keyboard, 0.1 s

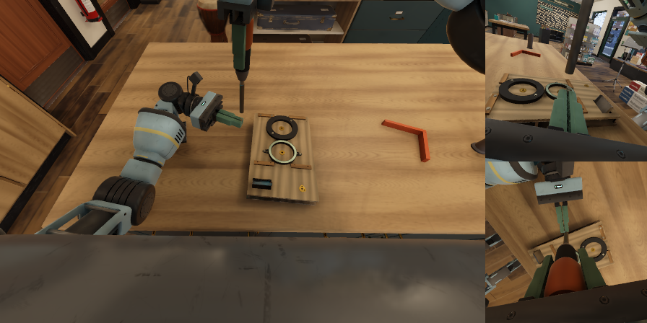R 0 178 346, -3 100 1, 27 0 96, 37. L -13 359 346, 92 9 -37, -37 0 -93, 2. Base. Camera 473, 0 86 51, 100 0 0

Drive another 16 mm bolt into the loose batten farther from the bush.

R> x36 L> x2
